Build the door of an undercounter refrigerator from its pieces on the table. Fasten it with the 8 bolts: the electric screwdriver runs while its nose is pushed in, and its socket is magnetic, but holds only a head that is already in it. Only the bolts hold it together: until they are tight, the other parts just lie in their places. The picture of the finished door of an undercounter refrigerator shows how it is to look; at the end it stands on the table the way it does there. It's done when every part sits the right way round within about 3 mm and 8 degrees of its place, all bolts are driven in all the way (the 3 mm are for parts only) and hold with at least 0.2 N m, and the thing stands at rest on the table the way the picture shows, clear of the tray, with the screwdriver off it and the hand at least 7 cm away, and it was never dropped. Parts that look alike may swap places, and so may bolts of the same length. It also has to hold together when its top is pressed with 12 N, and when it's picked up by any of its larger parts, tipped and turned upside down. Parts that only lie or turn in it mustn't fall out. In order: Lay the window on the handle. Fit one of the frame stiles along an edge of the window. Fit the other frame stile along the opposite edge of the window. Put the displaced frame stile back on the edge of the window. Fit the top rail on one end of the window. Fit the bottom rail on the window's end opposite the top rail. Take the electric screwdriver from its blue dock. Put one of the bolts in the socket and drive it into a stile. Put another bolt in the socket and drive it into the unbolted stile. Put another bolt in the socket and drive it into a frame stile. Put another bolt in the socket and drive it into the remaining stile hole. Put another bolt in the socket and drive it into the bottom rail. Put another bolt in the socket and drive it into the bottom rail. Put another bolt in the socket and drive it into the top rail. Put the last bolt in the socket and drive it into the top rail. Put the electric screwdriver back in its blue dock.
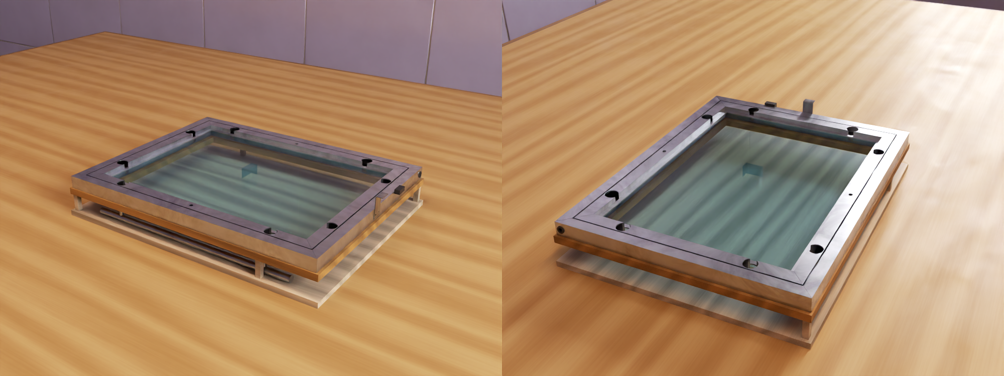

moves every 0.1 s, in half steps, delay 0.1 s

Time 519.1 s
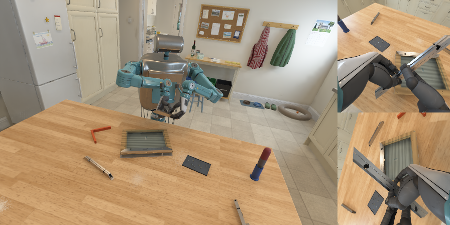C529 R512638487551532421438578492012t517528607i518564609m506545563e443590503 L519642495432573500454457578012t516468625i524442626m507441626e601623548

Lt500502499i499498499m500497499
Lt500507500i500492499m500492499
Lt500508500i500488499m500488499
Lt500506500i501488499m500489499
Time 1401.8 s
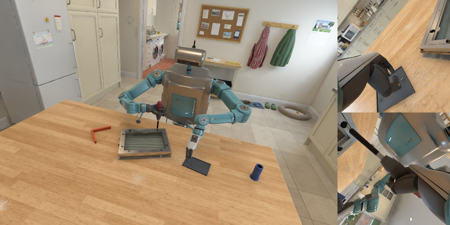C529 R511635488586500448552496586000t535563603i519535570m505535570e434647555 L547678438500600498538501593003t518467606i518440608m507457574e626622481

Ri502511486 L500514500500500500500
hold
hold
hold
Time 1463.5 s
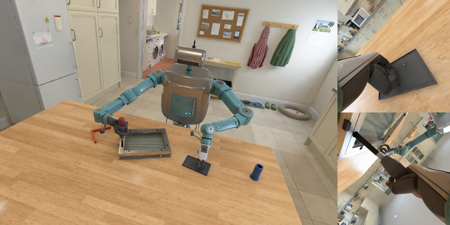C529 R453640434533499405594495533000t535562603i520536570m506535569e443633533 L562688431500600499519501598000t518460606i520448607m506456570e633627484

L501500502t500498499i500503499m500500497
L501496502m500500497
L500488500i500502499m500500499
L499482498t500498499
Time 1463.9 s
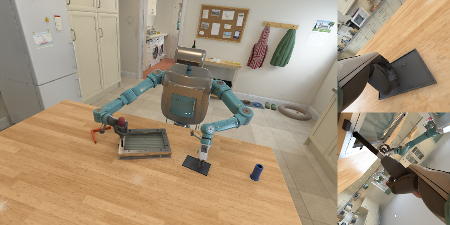C529 R453640434532499405594495532000t535562603i520536570m506535569e443634533 L562687431501600499519501598000t518461606i519448608m506456566e633627484

L500482500m500500502
L502488499
Rm499510490 L502494499
Lt500499499m500500501
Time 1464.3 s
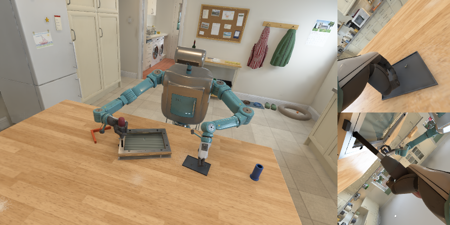C529 R453640434532499405594495532000t535562603i520536570m505535569e443633533 L562684431500600499519501598000t518461606i519448608m506456568e634626484

Lm500500501
Lt500499500
Lm500500501
Rm500510489
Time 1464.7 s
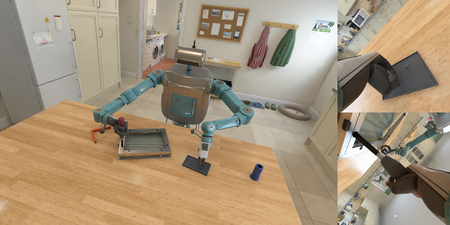C529 R453640434532499405594495532000t535562603i520536570m505535569e443634533 L562684431500600499519501598000t518461606i519448608m506456569e634626484

R500502500m501510489
R500506500 Lm500500501
R500512500
R500518500
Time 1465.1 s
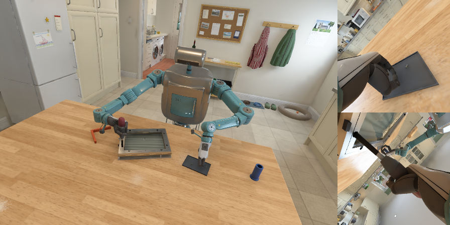C529 R453641434532499405594495532000t535562603i520536570m505535569e443633533 L562684431500600499519501598000t518461606i519448608m506456570e634626484

R500518500
Ri503511486
hold
R501514502
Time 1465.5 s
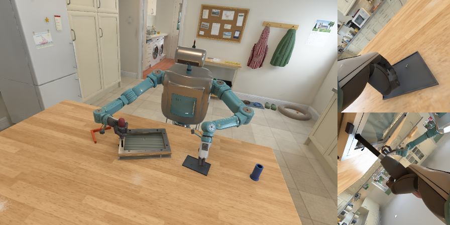C529 R453642434532500405594495532000t535562603i520536570m505535569e444633533 L562684431500600499519501598000t518461606i519448608m506456570e634626484

hold
hold
R500516500
hold
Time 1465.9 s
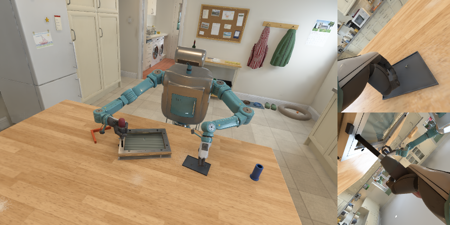C529 R453642434532500405594495532000t536562603i520536570m505535569e444633533 L562684431500600499519501598000t518461606i519448608m506456570e634626484

Ri502511485
R499514503
hold
hold
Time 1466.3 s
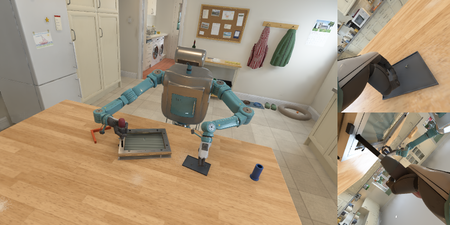C529 R453642434533500405594495532000t536562603i520536570m505535569e444633533 L562684431500600499519501598000t518461606i519448608m506456570e634626484

R501514502
hold
R498516501
hold
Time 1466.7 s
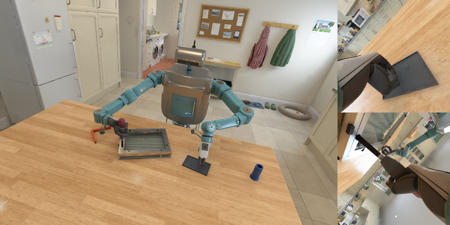C529 R453642434532500405594495532000t536562603i520536570m505535569e444633532 L562684431500600499519501598000t518461606i519448608m506456570e634626484

hold
hold
hold
hold
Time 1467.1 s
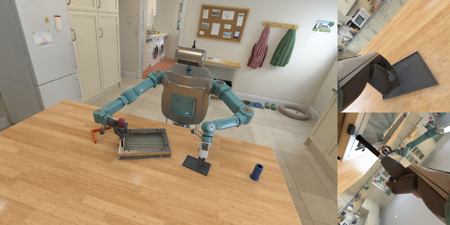C529 R453642434532500405594495532000t536562603i520536570m505535569e444633532 L562684431500600499519501598000t518461606i519448608m506456570e634626484

R501516502
hold
hold
hold
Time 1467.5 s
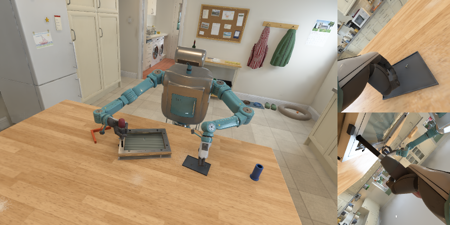C529 R453642434532500405594495532000t536562603i520536570m505535569e444633532 L562684431500600499519501598000t518461606i519448608m506456570e634626484

Ri502511485
hold
hold
R501516502
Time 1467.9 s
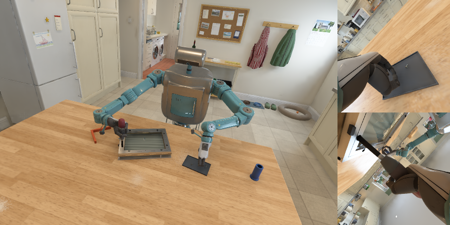C529 R453642434533500405594495532000t536562603i520536570m505535569e444633532 L562684431500600499519501598000t518461606i519448608m506456570e634626484

hold
hold
Rm500509489
hold
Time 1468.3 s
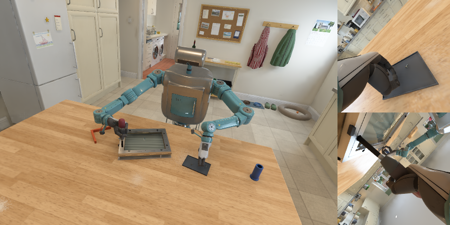C529 R453643434533500406594495533000t535562603i520536570m505535570e444633532 L562684431500600499519501598000t518461606i519448608m506456570e634626484

R498516501
hold
hold
hold
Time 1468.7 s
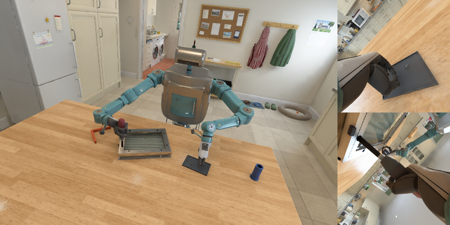C529 R453643434533500405594495533000t535562603i520536570m505535569e444633532 L562684431500600499519501598000t518461606i519448608m506456570e634626484

hold
hold
R501518502
hold
hold
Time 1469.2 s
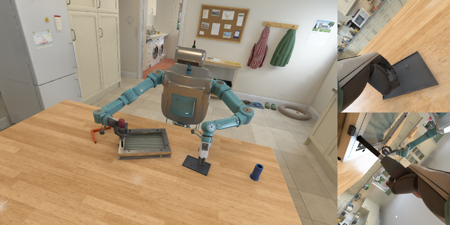C529 R453643434533500405594495533000t535562603i520536570m505535569e444633532 L562684431500600499519501598000t518461606i519448608m506456570e634626484

hold
Rm501510489
hold
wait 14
R501512502 L499496498
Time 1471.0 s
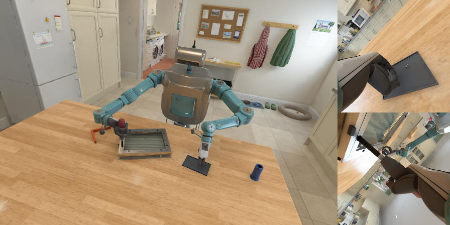C529 R453643434533500405594495533000t535562603i520536570m506535569e444633532 L562684431500600499519501598000t518461606i519448608m506456570e634626484

R501506502 L500490500
R501494502 L497482503500502500500
R500480500 L496476506500506500500
R505466502 L493474511501512497500
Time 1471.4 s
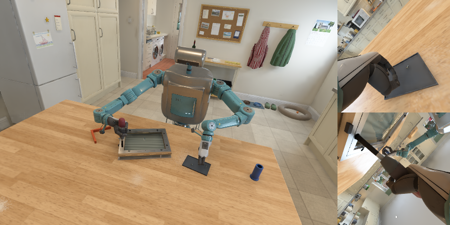C529 R453640433533500405594495533000t535562603i520536570m506535569e443634533 L561680432501600499522501598000t518461606i519448608m506456570e634625484

R513446508499496498500 L492478520503520497500e506480500
R531450516500492500500 L491486527505528496500
R548454521500490500500 L487496530505534496500
R566458529502488499500 L488504532505536496500
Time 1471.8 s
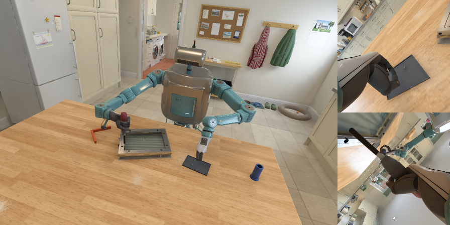C529 R459631436537499407593495537000t535562603i520536570m506535569e440634538 L560677437503600501539498592000t518461606i519448608m506456570e636622484

R576456539502484499500 L487502534505538496500
R581456541500482500500m500510489 L487500534507538495500
R581456537500482500500 L488502532506538494500
R581456537500482500500i501511485 L486502533504536494500
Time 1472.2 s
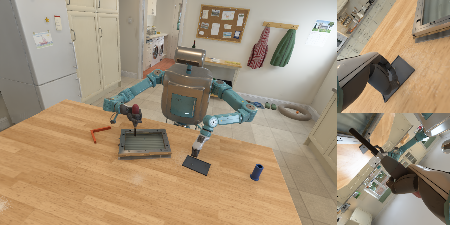C529 R479621445548499412587495548000t535562603i520536570m506535569e437637542 L557678444509600503565492575000t518461606i519448608m506456570e637621485

R582454539500482500500 L487500534505536496500
R580454539500482500500 L485498535505538496500e499490496
R580454539502482499500 L486498533505538496500
R582458539503482501500 L486500531502536499500
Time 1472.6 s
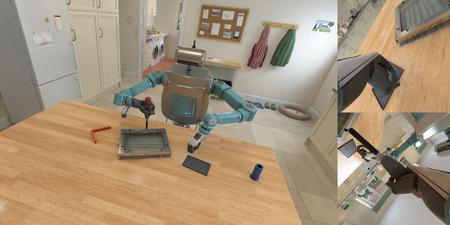C529 R496611454559499419581495559000t535563603i519536570m506535569e436636541 L554677451513599503583487555000t518461606i519448608m506456570e637619484

R582458539501484502500 L487500528501536502500
R581458537500484500500 L489500527497536503500
R579460537500482500500 L489500527496536506500
R581456537500482500500i502511486m500510490 L487500528495536508500
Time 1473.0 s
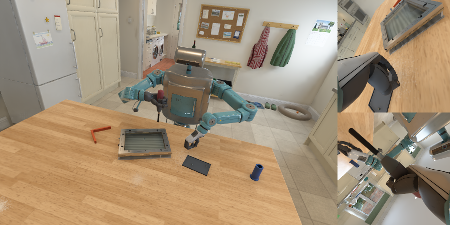C529 R511603461567499426574495567000t535563603i519536570m506535569e439634538 L552677456511599499594490534000t518461606i519448608m506456570e637620485

R582456539503482501500 L487500528495536510500
R582456539503482501500 L486500526495536510500
R580458539500484500500 L486500526493536509500
R572462536500484500500 L486500526493536509500e503502501
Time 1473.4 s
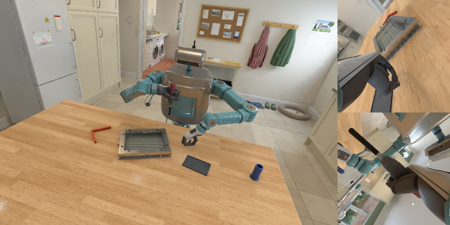C529 R529594469575499434565495575000t535563603i519536570m506535569e444629531 L549677461503600492600498508000t518461606i519448608m506456570e639622485

R560464531500486500500 L488500526495536508500
R545472524501490502500 L487500524493536509500
R531484516501494502500 L487500524493536511500
R515492507500496500500 L487498524491534512500
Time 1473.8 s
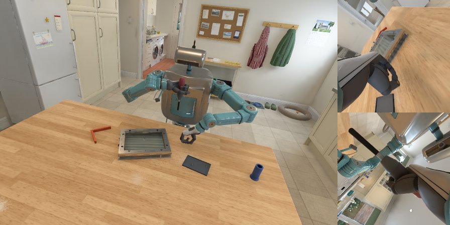C529 R540589475580499440560495580000t535563603i520536570m506535569e448626527 L546677466493599488598504481000t518461606i519448608m506456570e639624486

R505496502 L487494522488532515500
Ri502511486 L487490522487530517500
R500498500 L488488519485528518500
L487488517484528521500
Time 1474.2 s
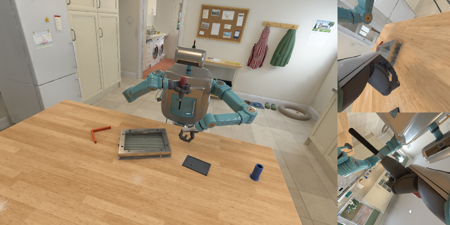C529 R541588475581499441559495581000t535563603i520536570m506535569e448626526 L541675470476595480589514457000t518461606i519448608m506456570e640626487

Rm499509489 L487488517484528521500
L485486518484526521500
L485486518484526521500
L485486516484528521500e502512506
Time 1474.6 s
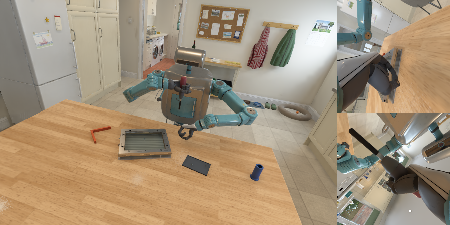C529 R540588475581499441559495581000t535563603i520536570m505535569e448626526 L538672473460589476578519440000t518461606i519448608m506456570e642630489

Rm500509489 L486486516484528521500
L486486516482526521500
L487484517482524521500
Rm501510489 L488480515481522524500
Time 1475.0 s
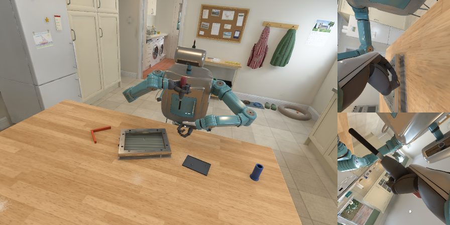C529 R540588475581499441559495581000t535563603i520536570m505535569e448626526 L534669477442578475561521424000t518461606i519448608m506456570e642633490

L490478514481520524500
L491474512479518525500
Ri503511486 L493470511478514527500
L495470510476512528500
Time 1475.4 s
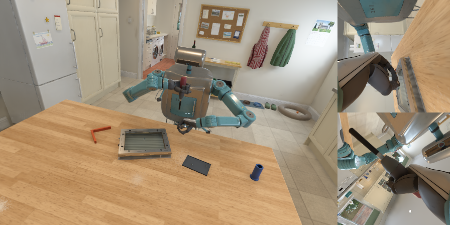C529 R540588475581499441559495581000t535563603i520536570m506535569e448626526 L531662479426562473547519414000t518461606i519448608m506456570e643637493

Rm500510490 L495470508478512527500
Ri502511486 L493470509478514527500e504516511
L493470509476514528500
L495468508477512530500
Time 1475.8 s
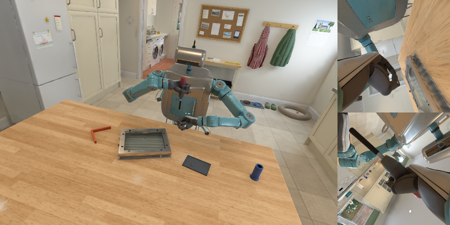C529 R540588475581499441559495581000t536562603i520536570m506535569e448625526 L529655481413541472535511407000t518461606i519448608m506456570e645641496

L493468509479512529500
L493470509479512525500
L492476507482510521500
L494482506487506517500
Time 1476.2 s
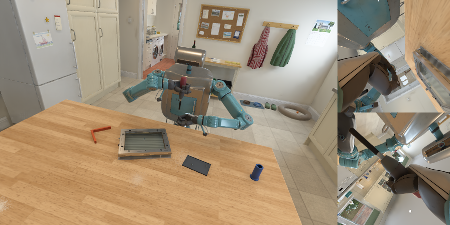C529 R540588475581499441559495581000t536562603i520536570m506535569e448626526 L527647483405520476525503403000t518461606i519448608m506456570e643646498

L497488503491504512500
Ri501511486 L498494501
L500498500499502503500
L500500500
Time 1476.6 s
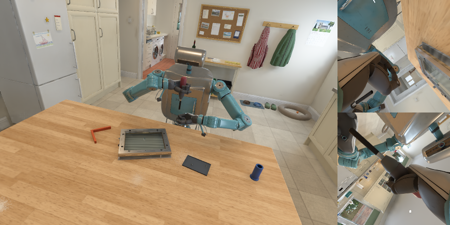C529 R540588475581499441559495581000t535563603i520536570m506535569e448626526 L526645483404514477523500403000t518461606i519448608m506456570e643648498

L500500500500500500500
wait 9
Ri502511486
hold
hold
hold
Rm499509489
hold
hold
hold
Rm500509489
hold
hold
Rm501509489
hold
hold
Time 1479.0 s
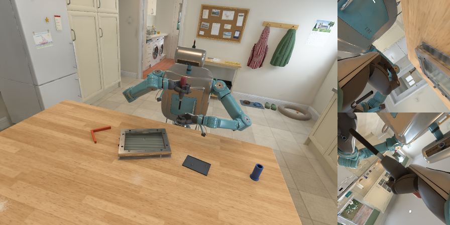C529 R540588475581499441559495581000t535563603i520536570m506535569e448626526 L526645483404514477523500403000t518461606i519448608m506456570e642648498

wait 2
R500502500501502502500
R499508498501504502500 L500500500499500498500
R497518499501506502500m500510490
R496532499501510502500 L501498502501500496500
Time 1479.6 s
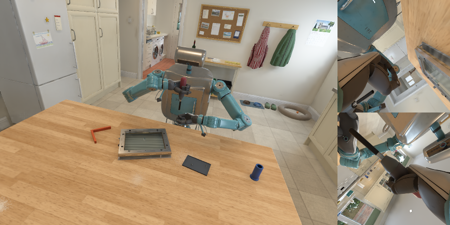C529 R540590475579499439561495579000t535563603i520536570m506535569e447627527 L526646483404515477523500403000t518461606i519448608m506456570e642648498

R495542498501512502500
R494550496502514499500
R496548495502512499500
R497540499501508502500
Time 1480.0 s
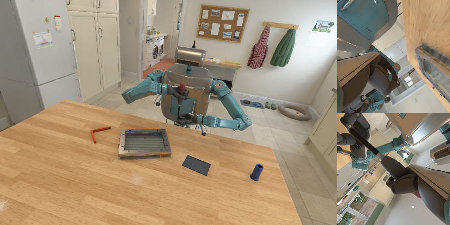C529 R539600474573499432568495573000t535563603i520536570m506535569e444632532 L527645483404516477523500403000t518461606i519448608m506456570e643647498

R498528501501506502500 L500500500
R500518500
R500510500
hold
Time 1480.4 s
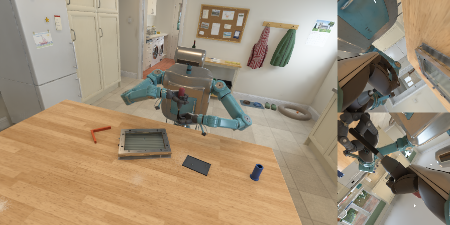C529 R539605473571499430570495571000t535563603i520536570m506535569e443635534 L527645483404516477523500403000t518461606i519448608m506456570e643647498

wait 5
Ri503511485
hold
hold
hold
hold
Ri502511485
hold
hold
hold
hold
Ri501511486
Rm499509489
hold
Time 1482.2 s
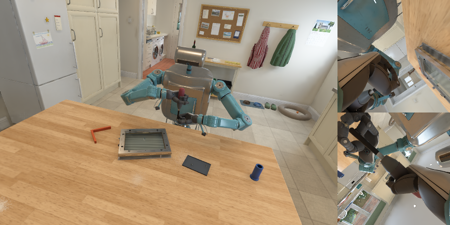C529 R539605474571499430570495571000t535563603i520536570m505535569e443635534 L527645483404516477523500403000t518461606i519448608m506456570e643647498

hold
hold
hold
hold
Rm501509489
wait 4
Rm500510490
Ri502511486
hold
hold
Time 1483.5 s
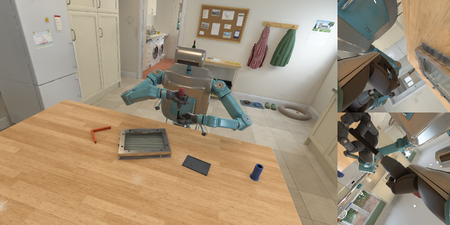C529 R539605474571499430570495571000t535563603i520536570m505535569e443635534 L527645483404516477523500403000t518461606i519448608m506456570e643647498

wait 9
L500498500502500499500
L497496499504500499500
L497496499507500495500
L497494499507500495500
L497492499505500496500
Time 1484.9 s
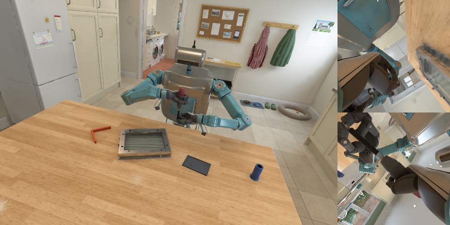C529 R539605474571499430570495571000t535563603i520536570m505535569e443635534 L526645483404519478523503403000t518461606i519448608m506456570e642646497

Ri503511485 L497492499504500499500
hold
L500496500
L501496502
